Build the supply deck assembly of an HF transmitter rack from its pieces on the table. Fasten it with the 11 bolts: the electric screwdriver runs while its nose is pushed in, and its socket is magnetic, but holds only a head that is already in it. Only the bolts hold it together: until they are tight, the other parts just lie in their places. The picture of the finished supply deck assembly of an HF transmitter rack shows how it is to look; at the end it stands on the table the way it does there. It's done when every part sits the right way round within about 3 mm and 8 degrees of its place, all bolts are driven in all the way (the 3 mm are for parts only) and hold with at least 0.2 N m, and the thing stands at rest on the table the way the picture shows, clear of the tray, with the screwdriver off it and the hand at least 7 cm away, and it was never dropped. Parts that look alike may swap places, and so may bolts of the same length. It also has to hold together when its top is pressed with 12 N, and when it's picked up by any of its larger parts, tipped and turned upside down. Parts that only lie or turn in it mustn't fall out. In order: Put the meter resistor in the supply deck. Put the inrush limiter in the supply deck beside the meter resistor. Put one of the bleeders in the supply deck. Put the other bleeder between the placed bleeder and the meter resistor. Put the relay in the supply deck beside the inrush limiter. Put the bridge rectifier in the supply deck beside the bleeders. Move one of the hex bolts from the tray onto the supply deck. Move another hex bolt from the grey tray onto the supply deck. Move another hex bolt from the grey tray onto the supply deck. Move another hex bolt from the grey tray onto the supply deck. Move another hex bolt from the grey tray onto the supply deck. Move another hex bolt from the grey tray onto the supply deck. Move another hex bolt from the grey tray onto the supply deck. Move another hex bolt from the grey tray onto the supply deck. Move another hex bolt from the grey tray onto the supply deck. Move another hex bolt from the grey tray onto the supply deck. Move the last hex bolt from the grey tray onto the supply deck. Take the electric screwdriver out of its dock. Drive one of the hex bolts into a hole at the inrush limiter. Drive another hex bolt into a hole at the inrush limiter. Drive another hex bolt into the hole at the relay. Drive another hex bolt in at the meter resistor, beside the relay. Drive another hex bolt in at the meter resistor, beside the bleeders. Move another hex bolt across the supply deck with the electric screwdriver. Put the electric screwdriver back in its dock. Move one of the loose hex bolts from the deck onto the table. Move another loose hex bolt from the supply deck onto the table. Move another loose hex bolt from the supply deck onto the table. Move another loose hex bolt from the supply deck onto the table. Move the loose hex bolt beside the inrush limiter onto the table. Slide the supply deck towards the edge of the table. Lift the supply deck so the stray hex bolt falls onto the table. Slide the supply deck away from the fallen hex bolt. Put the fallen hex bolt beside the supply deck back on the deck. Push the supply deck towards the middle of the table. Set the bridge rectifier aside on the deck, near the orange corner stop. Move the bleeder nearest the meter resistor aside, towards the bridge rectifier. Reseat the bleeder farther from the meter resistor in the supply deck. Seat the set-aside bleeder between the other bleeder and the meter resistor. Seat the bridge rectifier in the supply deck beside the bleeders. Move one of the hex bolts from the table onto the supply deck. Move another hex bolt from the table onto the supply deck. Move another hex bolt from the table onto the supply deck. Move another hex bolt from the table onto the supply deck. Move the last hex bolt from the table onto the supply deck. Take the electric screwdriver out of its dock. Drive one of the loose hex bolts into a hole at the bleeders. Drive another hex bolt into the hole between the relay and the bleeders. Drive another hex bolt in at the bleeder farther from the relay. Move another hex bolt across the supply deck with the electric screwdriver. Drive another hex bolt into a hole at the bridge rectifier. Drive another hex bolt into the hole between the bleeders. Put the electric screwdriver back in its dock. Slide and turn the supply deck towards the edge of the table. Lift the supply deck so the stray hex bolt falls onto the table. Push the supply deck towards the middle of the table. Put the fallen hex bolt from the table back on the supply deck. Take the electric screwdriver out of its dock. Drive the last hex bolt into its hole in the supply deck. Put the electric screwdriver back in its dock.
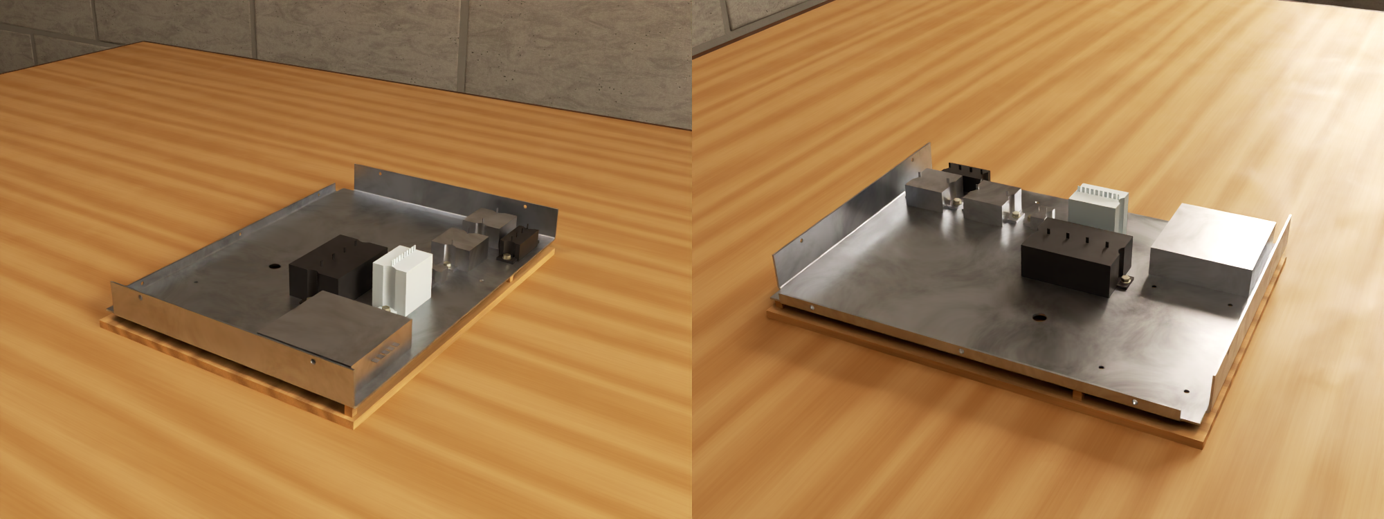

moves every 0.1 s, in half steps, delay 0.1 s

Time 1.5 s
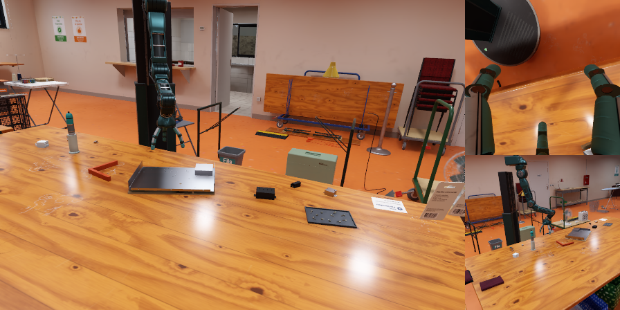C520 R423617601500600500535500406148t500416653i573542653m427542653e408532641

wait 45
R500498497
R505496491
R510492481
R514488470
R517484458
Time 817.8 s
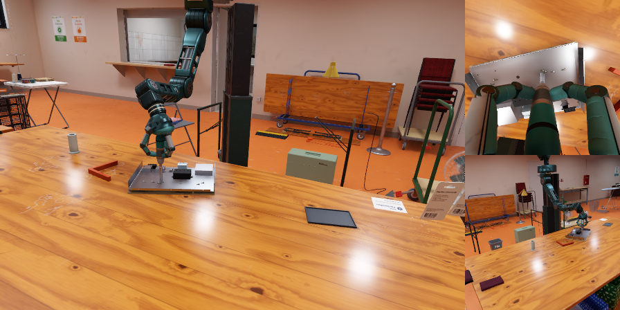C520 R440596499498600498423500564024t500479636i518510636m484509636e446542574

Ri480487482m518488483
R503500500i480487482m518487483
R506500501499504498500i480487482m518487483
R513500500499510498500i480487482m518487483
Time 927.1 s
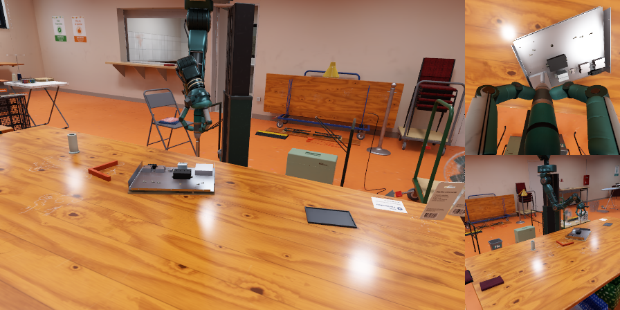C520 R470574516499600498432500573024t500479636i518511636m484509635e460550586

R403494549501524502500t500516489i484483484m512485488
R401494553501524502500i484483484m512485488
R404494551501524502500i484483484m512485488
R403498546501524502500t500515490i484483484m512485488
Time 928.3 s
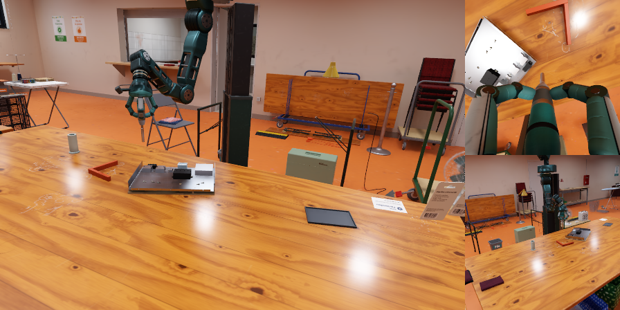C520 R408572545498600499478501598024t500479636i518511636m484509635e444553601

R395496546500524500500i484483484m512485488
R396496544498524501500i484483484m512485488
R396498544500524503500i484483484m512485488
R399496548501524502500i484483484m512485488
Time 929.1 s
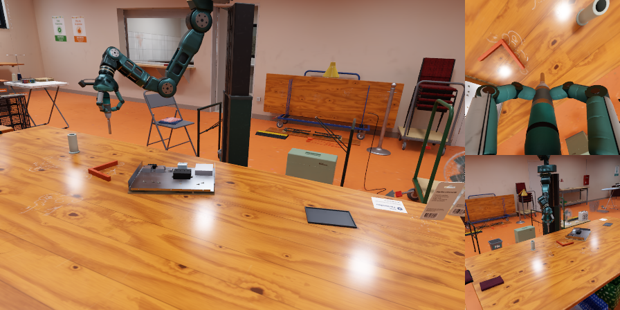C520 R365571566499600500513501599024t500479636i518511636m484509635e423546604

R403490546500524503500i484483484m512485488
R403490546501522502500i484483484m512485488
R406494547501522502500i484483484m512485488
R417496541500520503500i484483484m512486488
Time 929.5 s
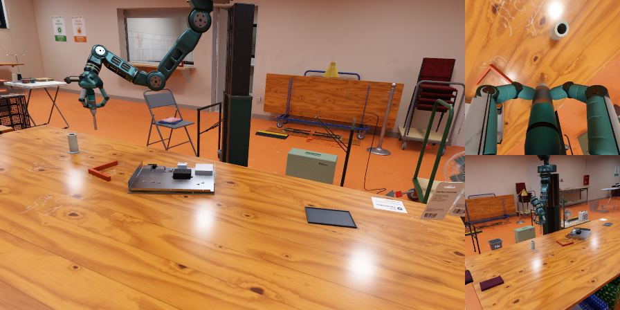C520 R345569576499600500529501596024t500479636i518511636m484509635e411540607

R429498533500518503500i484483484m512486488
R450498521500512503500i484483484m512486488
R471498511500508500500i484483484m512486488
R487500503t500515490i484483484m512486488
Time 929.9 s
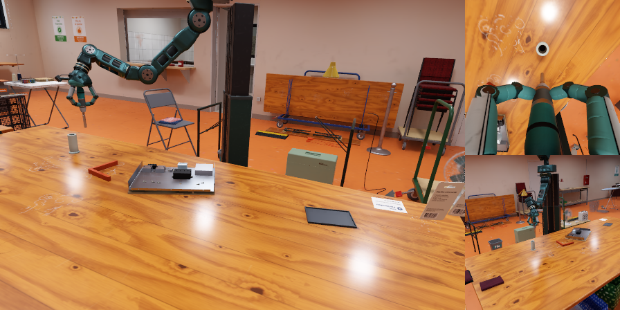C520 R331570582498600500540501592024t500479636i518511636m484509635e402532609

Ri484483484m512486488
R502498499500500503500t500516489i484483484m512486488
Ri484483484m512486488
Ri484483484m512486488
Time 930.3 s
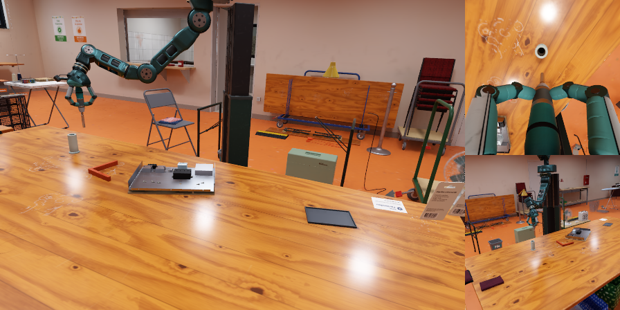C520 R330570582498600500541501591024t500479636i518511636m484509635e401531609

Rt500515490i484483484m512486488
Ri484483484m512486488
Rt500516489i484483484m512486488 B502500500
Ri484483484m512486488 B511500500
Ri484483484m512486488 B525500500
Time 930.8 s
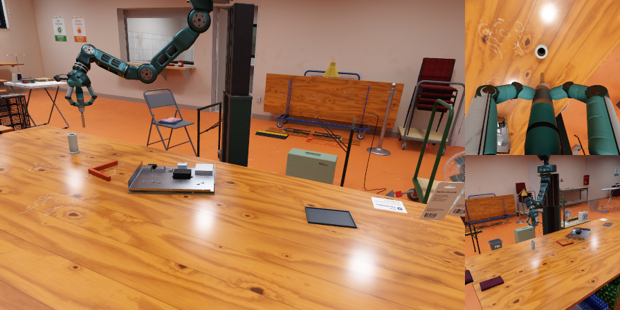C520 R330569582498600500541501591024t500479636i518511636m484509635e401532609

Rt500515490i484483484m512486488 B536500502
R491506495i484483484m512486488 B536500504
R494506492t500516489i484483484m512486488 B525500503
Ri484483484m512486488
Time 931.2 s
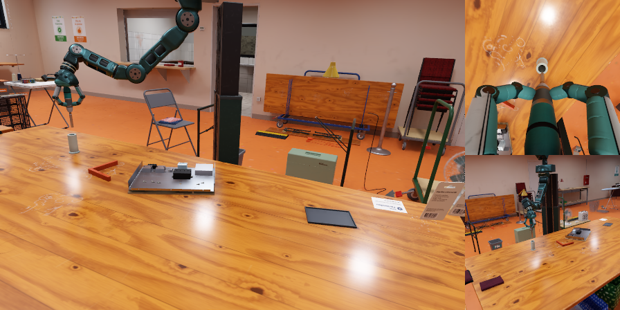C520 R315570580498600500542501591024t500479636i518511636m484509635e388532607

Ri484483484m512486488
R518484509t500515490i484483484m512486488
R506490511i484483484m512486488
R491502508t500516489i484483484m512486488
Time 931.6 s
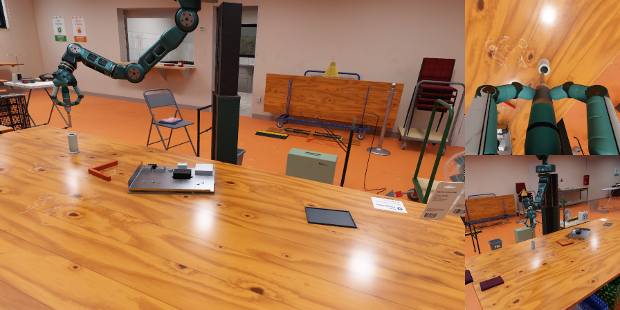C520 R317569579497600500541501591024t500479636i518511636m484509635e386532606

Ri484483484m512486488
R496502498i484483484m512486488
Rt500515490i484483484m512486488
R509492498i484483484m512486488
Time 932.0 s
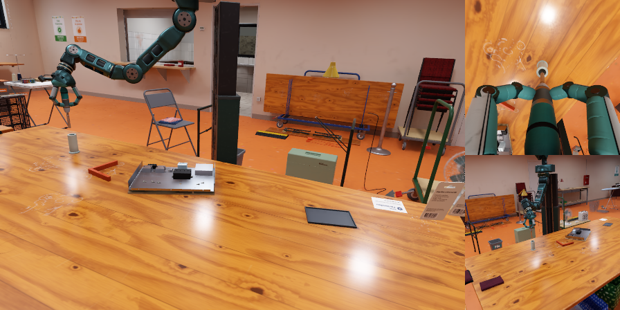C520 R315570580498600500541501591024t500479636i518511636m484509635e386532607

R504496499500500500500t500516489i484483484m512486488
R498500501i484483484m512486488
Ri484483484m512486488
Rt500515490i484483484m512486488
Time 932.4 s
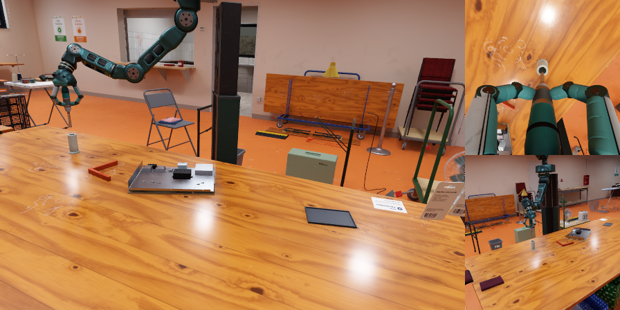C520 R315570580498600500541501591024t500479636i518511636m484509635e386532607

Ri484483484m512486488
Rt500516489i484483484m512486488
Ri484483484m512486488
R500502500i484483484m512486488
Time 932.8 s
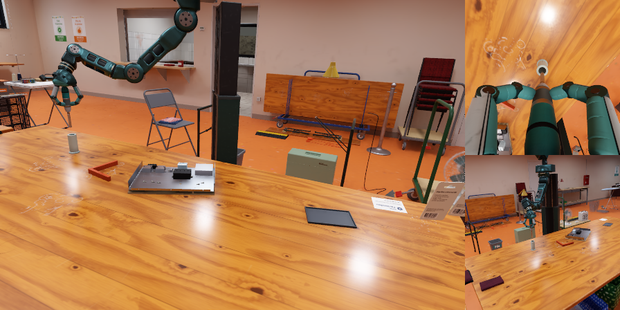C520 R316570580498600500541501591024t500479636i518511636m484509635e386532607

R498510501t500515490i484483484m512486488
R500520503i484483484m512486488
R500528503t500516489i484483484m512486488
R501538502i484483484m512486488
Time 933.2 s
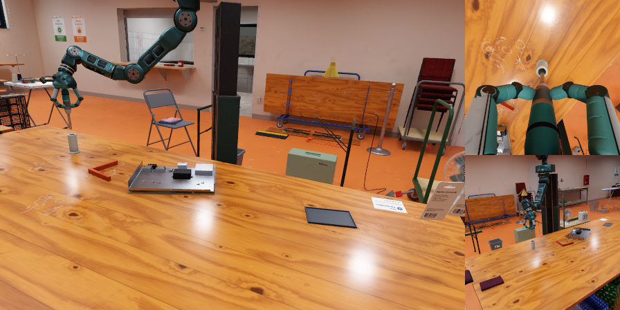C520 R315573580498600500541501591024t500479636i518511636m484509635e386532607

R501546502i484483484m512486488
R501550502t500515490i484483484m512486488
R500548500i484483484m512486488
R500544500t500516489i484483484m512486488
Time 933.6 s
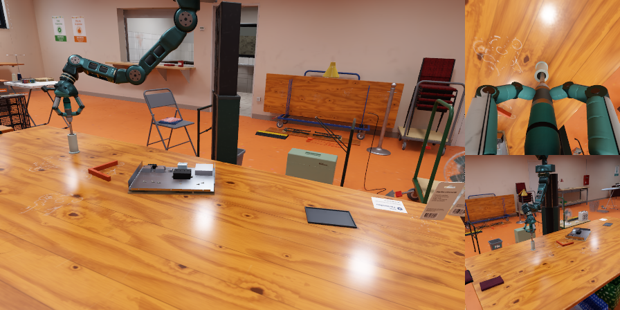C520 R315583581498600500541501591024t500479636i518511636m484509635e388534608

R500538497i484483484m512486488
R500534497i484483484m512486489
R499532498t500515490i484483484m512486488
R497530500i484483484m512486488
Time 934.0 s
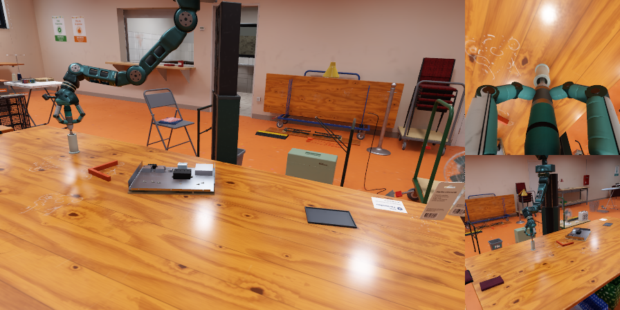C520 R315591580498600500541501591024t500479636i518511636m484509635e388534607

R498528501t500516489i484483484m512486488
R501524502i484483484m512486488
R501518502i484483484m512486489
R502510499t500515490i484483484m512486488
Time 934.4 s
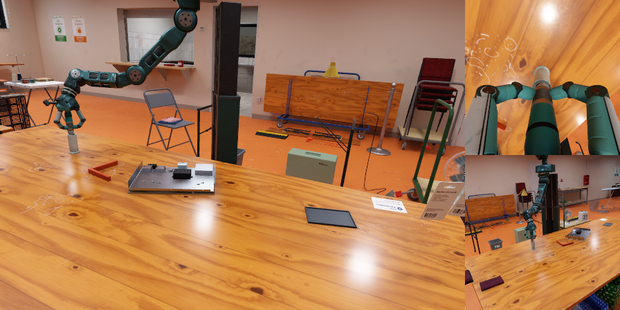C520 R315597580498600500541501591024t500479636i518511636m484509635e388534607

R502512499t500514491i484483484m512486489
Rt500515490i484483484m512486488
Ri484483484m512486488
Ri484483484m512486488
Rt500514491i484483484m512486489
Ri484483484m512486489
Ri484485485m513487489
Rt500507496i492492494m506493496
Rt500499500i499500500m501500500
Ri501500500m499500500
Rt500498500i501501500m498501500
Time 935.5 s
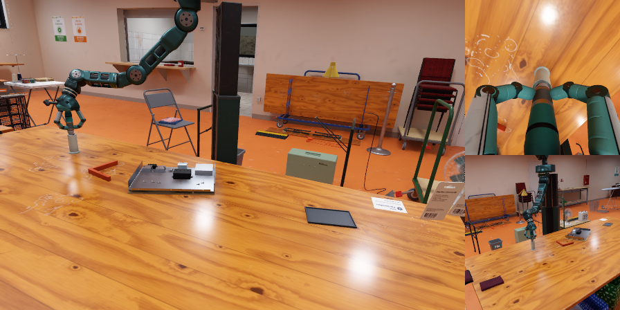C520 R315597580497600500541502591024t500479636i519511635m484509635e388534607

Rt500498500i502501500m498501500
Rt500497500i502501500m497502500
Rt500491500i508505500m490506500
Rt500490503i509505503m489506503
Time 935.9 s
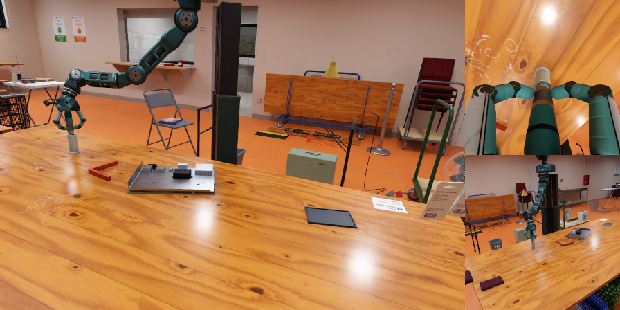C520 R315597580497600499541502591030t500476636i521512636m481511635e388534607

hold
Rm496502503
Rt500499501
hold
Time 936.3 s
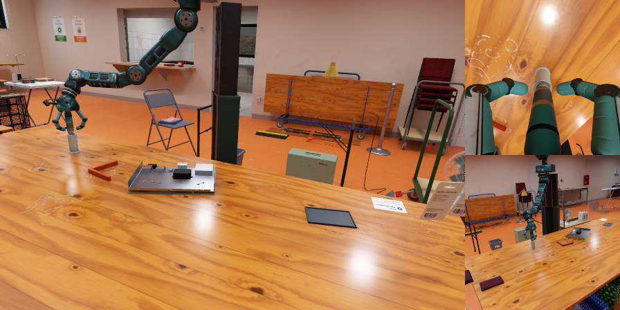C520 R315597580497600499541502591052t500466639i529517639m471517639e388534607

Rt500497505i505503507m495503507
Rt500495507
Ri503502505m497502505
hold
hold
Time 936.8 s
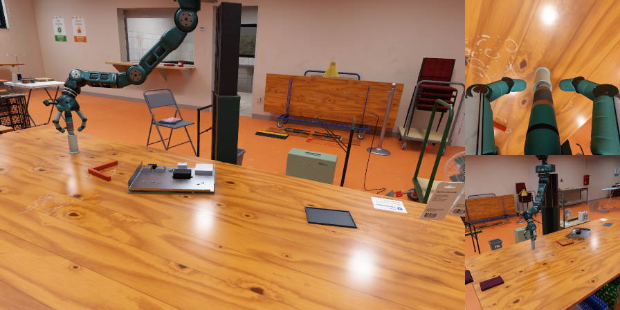C520 R315597580497600499541502591062t500461646i534520645m466520646e388534607

Rt500501498i499499498m501499498
Rt500496505i503502506m497502506
Rm496502506
hold
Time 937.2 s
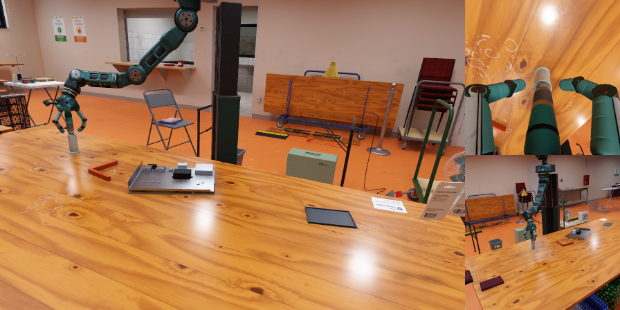C520 R315597580497600499541502591067t500459649i536521648m464521649e388534607

hold
R503504503
R503494503
R501474502
R500446497
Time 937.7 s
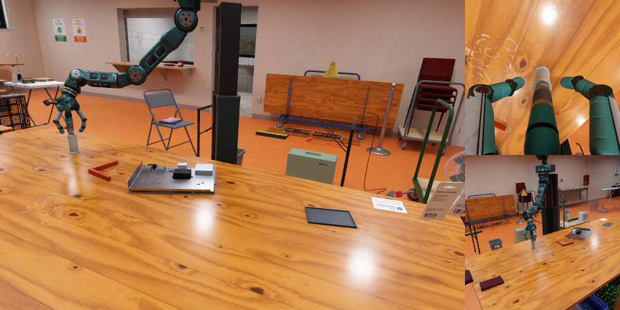C520 R315597580498600500541501591070t500457651i537522651m462522651e388534608

R502418496
R503398497
R503400500
R500414500
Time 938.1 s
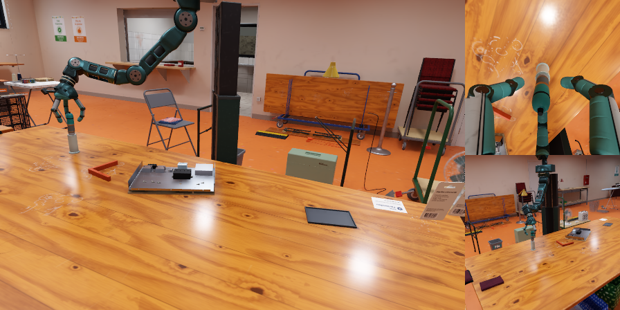C520 R315581580497600500541501591070t500457651i537522651m462522651e388534607

R499438498
R499456498
R500476500
R501490502
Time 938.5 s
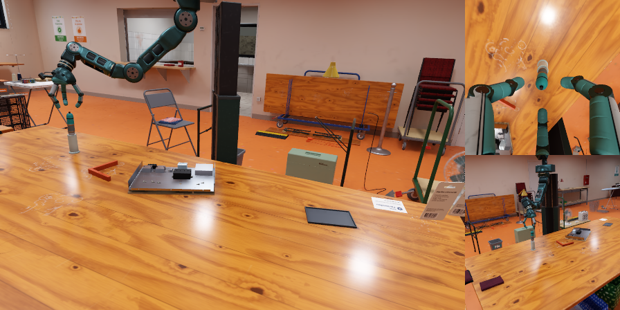C520 R315567580498600500541501591070t500457651i537522651m462522651e385531607

hold
hold
hold
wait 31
R498498504500494500500
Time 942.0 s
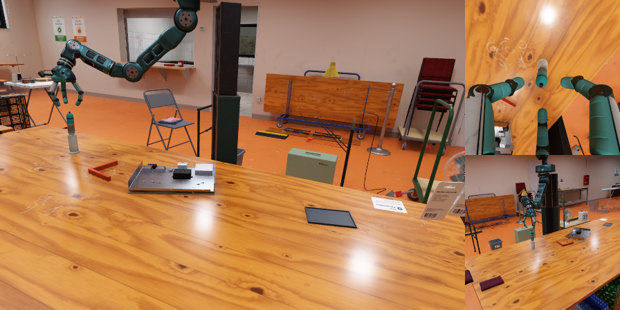C520 R315566580498600500541501591070t500457651i537522651m462522651e385530607

R495498509501486502500t500502497i498499497m502499497
R490498519501472502500t500507492i493496490m507496490
R485498526503460500500t500511487i490494486m510494486
R483500533504446502500t500511489i491495489m509495489
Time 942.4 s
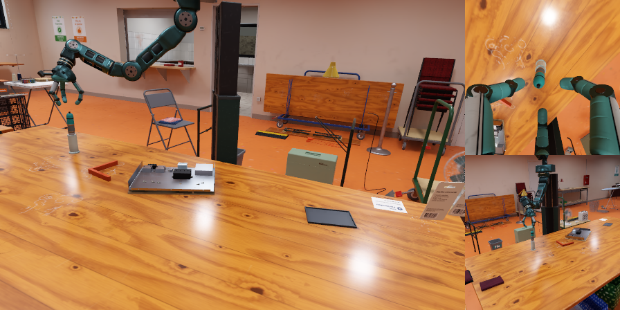C520 R314565582497600500531501595062t500460648i534520647m466520647e383529608

R481504537504436505500t500508493i492495494m509495494
R481514539504432507500i492495498m508495498
R479524541506430511500i489494500m510494500
R479530538507430512500t500503500i491495500m509495500
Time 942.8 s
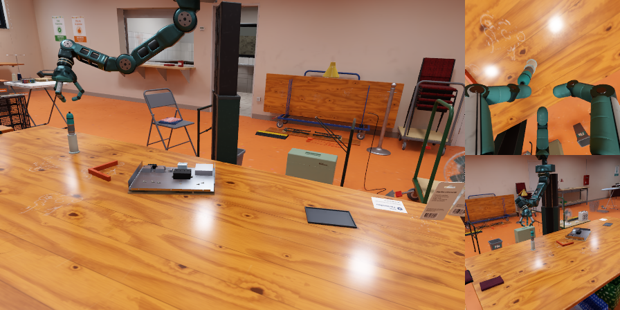C520 R310567589494600501488498599036t500472637i522513636m478513636e376521611

R483532535510432515500t500506500i495497500m504497500
R486534533511432517500t500509500m503498499
R487538531513432518500t500501500i498499499m502499499
R486534527511432519500t500504497i491495495m509495495
